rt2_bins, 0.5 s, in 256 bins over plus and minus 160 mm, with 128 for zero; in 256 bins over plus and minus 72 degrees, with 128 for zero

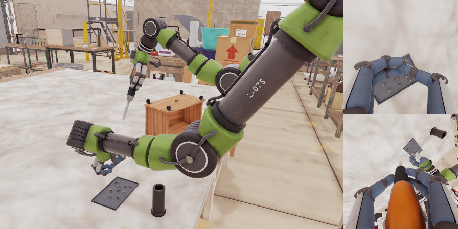R 705 -52 320, -3 46 -89, -82 49 29, 20, tips 0 -19 144, 12 17 145, -12 18 145. L 653 145 64, 29 -28 -91, -36 -92 17, 0, tips 0 4 128, 12 -4 130, -12 -5 130. Base. Camera 85 676 565, 48 -80 -35, -85 -53 4

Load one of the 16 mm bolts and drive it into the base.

0 128 128 128 128 128 128 245 128 128 128 128 128 128 128 128 128 155 71 153 85 106 149 255 128 128 128 128 128 128 128 128 128 128 128 128
